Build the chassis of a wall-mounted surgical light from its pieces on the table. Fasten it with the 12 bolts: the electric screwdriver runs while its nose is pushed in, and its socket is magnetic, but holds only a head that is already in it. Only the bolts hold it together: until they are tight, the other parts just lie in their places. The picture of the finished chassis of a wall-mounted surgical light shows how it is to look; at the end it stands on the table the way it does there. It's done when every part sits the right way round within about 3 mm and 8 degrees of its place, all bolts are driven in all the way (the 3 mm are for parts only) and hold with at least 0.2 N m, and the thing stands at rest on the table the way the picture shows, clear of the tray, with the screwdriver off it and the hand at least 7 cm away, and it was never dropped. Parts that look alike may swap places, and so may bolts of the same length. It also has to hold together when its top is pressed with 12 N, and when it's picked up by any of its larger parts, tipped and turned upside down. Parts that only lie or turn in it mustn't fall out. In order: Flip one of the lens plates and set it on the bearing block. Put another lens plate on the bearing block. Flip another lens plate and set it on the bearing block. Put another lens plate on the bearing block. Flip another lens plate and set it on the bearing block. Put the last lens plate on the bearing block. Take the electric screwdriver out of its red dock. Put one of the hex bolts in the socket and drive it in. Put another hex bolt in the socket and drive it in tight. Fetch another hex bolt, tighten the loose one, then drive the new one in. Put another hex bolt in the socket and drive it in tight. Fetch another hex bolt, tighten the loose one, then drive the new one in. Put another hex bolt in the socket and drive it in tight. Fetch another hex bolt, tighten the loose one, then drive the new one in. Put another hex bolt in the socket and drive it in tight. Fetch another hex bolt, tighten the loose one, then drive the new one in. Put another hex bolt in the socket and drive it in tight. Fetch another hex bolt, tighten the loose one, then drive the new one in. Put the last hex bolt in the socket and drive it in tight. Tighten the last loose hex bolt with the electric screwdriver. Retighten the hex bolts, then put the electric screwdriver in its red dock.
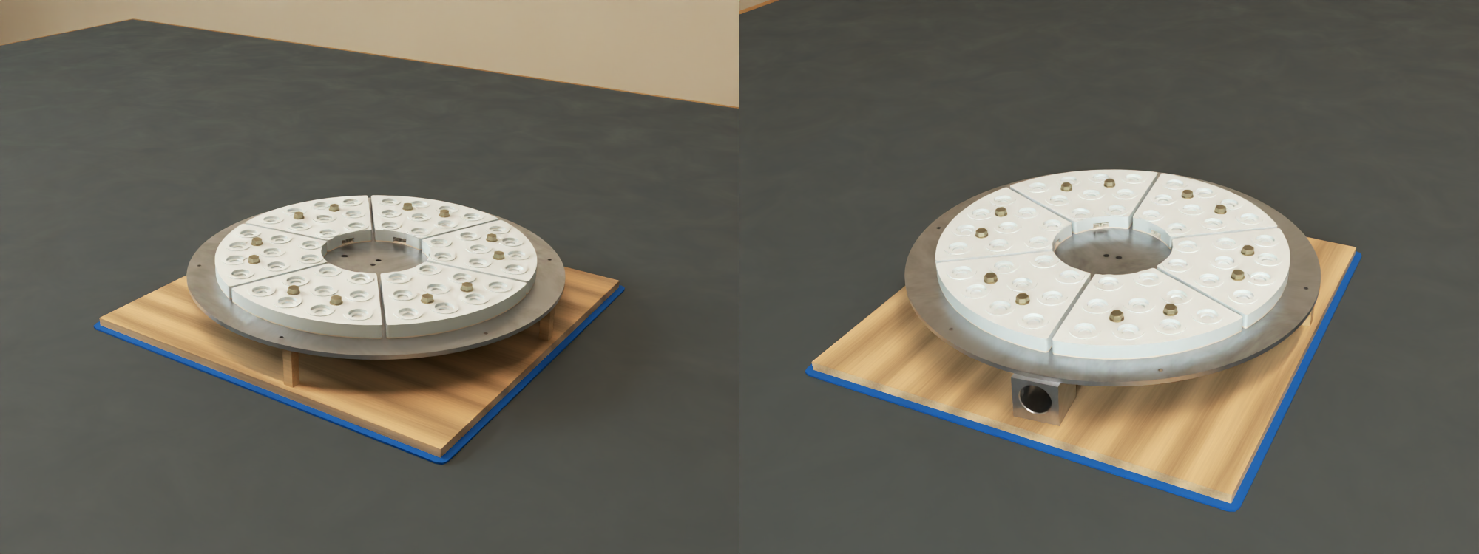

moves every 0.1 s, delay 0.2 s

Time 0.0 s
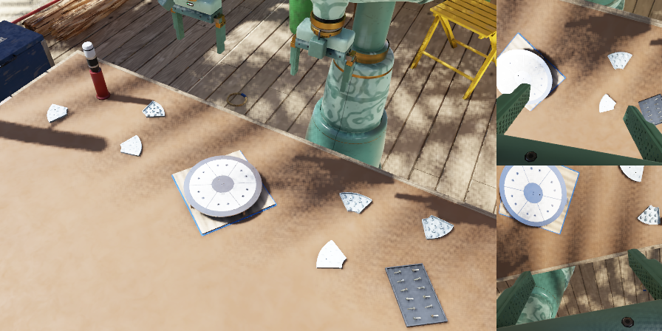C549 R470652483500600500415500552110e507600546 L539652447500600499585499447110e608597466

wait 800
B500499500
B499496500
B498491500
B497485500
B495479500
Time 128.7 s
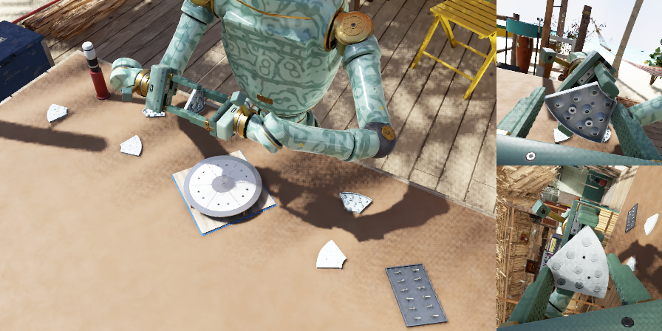C549 R468672453586499449475587457063e432720535 L465669451414501552552502586077e580693440

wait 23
L501499501500500500518
hold
hold
L500500500
R499499501 L501500499
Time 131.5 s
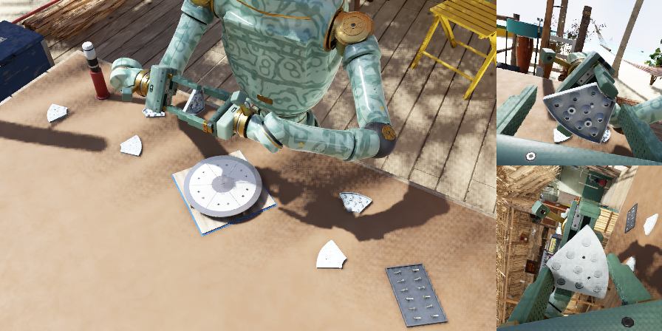C549 R468672453586499449475587457063e432720535 L466669451414501552552502586095e580693440

R496499503 L504500498
R493500505 L509500495
R490502506500500502500 L515502492498501500500
R489505505501499505500e491496502 L520505488495501499500e510506504
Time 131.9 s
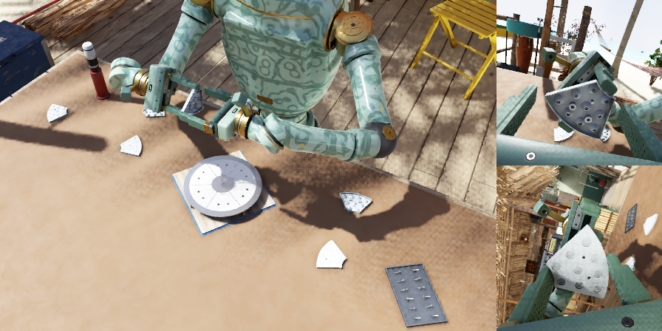C549 R466672454586499449475587457063e431720535 L467669450414501552552501586095e580693440

R491510502502498508500 L523508485492502498500
R496515498502498512500 L524512484488502497486
R501518494502498516500 L524516484485503496500
R504520492503498518500 L523518484483504495500
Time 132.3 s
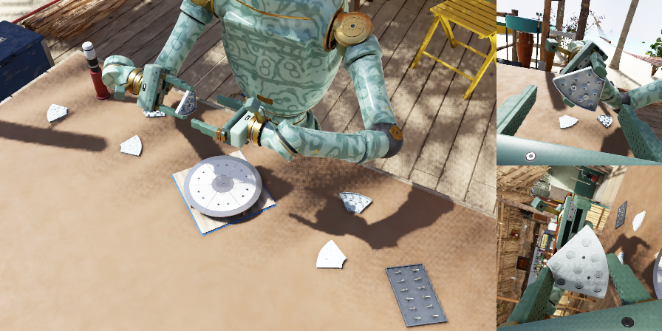C549 R462675455587507451469585458063e428719536 L475672445415507553553508584095e585694441

R505522491504498519500 L523519484482504495500
R504521491504498518500 L523520483481504495500
R504521491503498518500 L523519484481504495500
R504520491503497519500 L523519483482504494500
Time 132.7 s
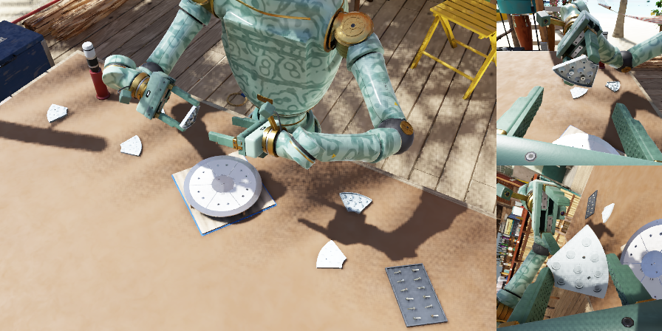C549 R464684451583532455449577460063e423713534 L485680438419525553558525578081e590690440

R504520490503497519500e501486486 L523519484482504494500
R503520490503498518500 L523519483482504495500
R504520491503498518500 L523519483483505495500
R503520492504497518500 L523519483483507494500
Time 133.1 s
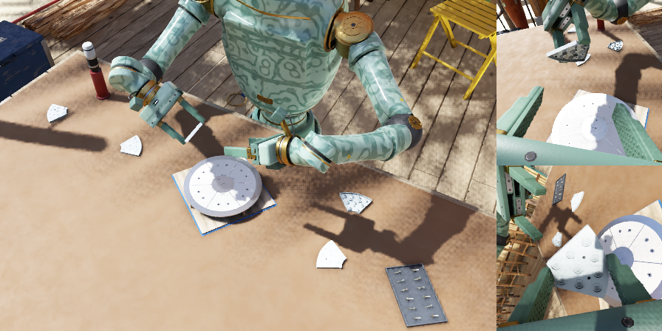C549 R466693447574555460433563461063e422706528 L494688431424544548565540565081e594687440

R503520492504496518500 L524519483484509493500
R502519492505495518500 L524519483485509493500
R503519492506495517500 L524518483485509493500
R503519492506495517500 L524518483484510493500
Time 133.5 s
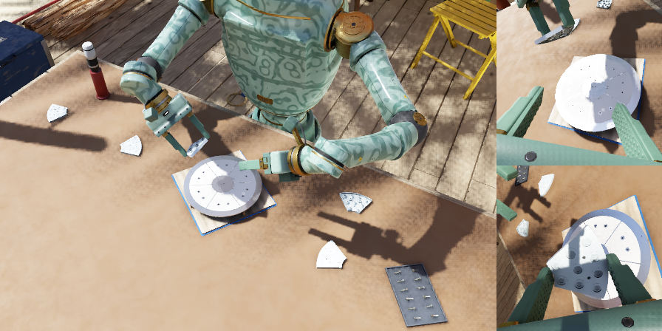C549 R467702443559574467420546461063e423700523 L504697423433561543574548547081e597684441

R502519492506494517500 L524518483484510493500
R501518492506494517500e518486482 L524518483485510493500
R502518492506494517500 L524518482485510493500
R502518492506494517500 L524518482485510493500
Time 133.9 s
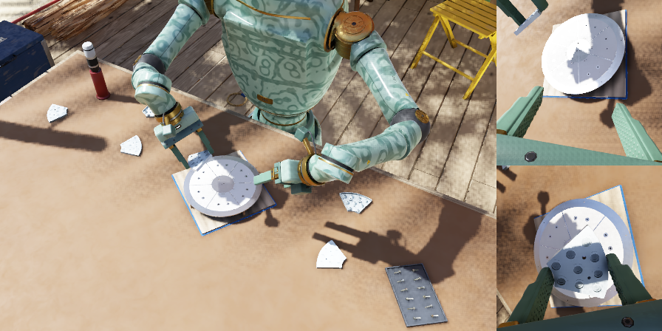C549 R468710439541589480414530458063e427693515 L514705416445575536584549525081e598683440

R502518492506494516500 L525518482486510492500
R501517492505494516500 L525518482487511491500
R501517492505494516500 L525517482488512491500
R501518493505495514500 L525517483489513491500
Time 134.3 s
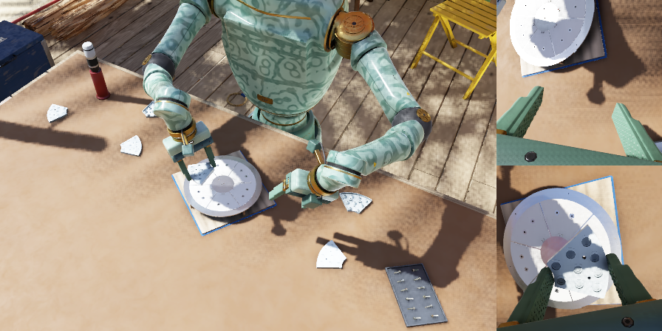C549 R469718436520598492413514452063e436687508 L524713408458587527590543502081e598682441

R501519495504496511500 L525517483490513490500
R501519497502498508500 L525517483490513490500e495505499
R501518498 L524516483490513490500
R501515499 L524517482490513490500
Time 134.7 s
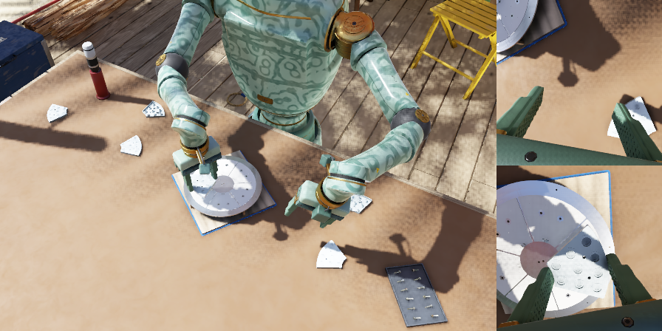C549 R469726433502600500415502447063e447684502 L534720400474595519593530478081e598682440

R500510500 L525516482490513490500
R500505501500500500500 L524516483490513490500
L522514485491512491500
L517511488493509493500
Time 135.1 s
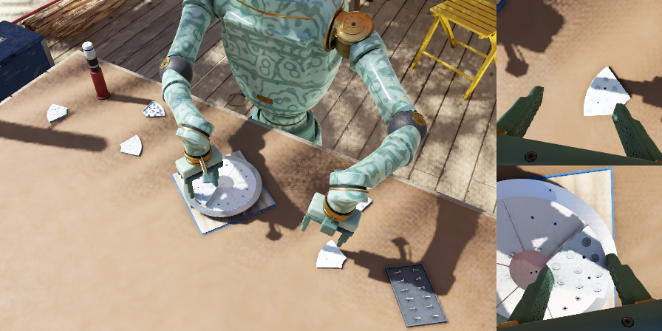C549 R469732432500600500415500447063e449686502 L545728392490599508590512457081e596684440

L511507491495506495500
L506504495497503497500
L503501498498501499500
hold
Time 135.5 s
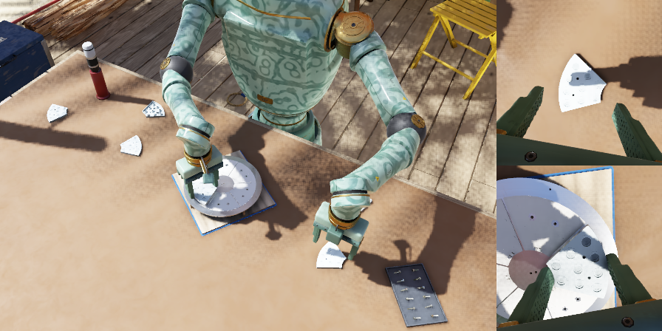C549 R469732433500600500415500447063e449686502 L551732387500600500584500446081e597686441

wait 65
R500500501
R500501501
R499503502
R499504502499499501500
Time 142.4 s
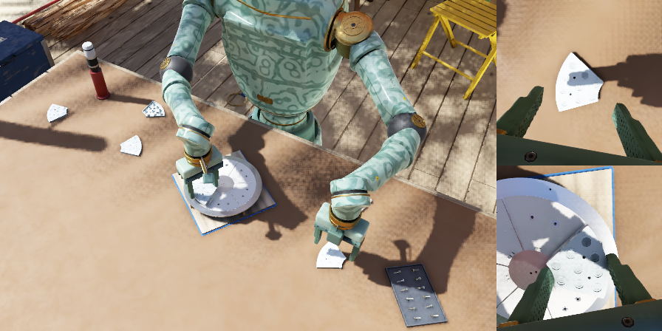C549 R469732433500600500415501447063e449686502 L551733387500600499584499446081e597687441

R499504502
R499504501
R499504500
R500504500
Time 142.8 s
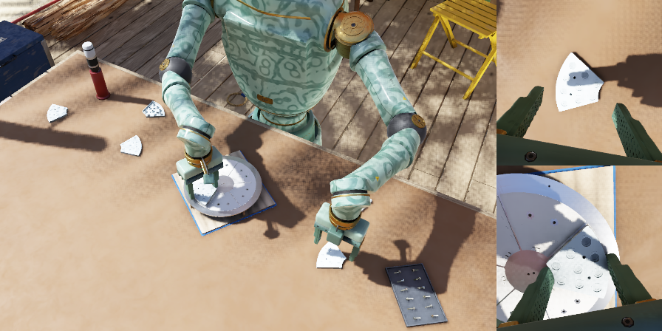C549 R469734433499600500416499446063e449688503 L551733387500600499584499446081e597687441

hold
hold
hold
hold
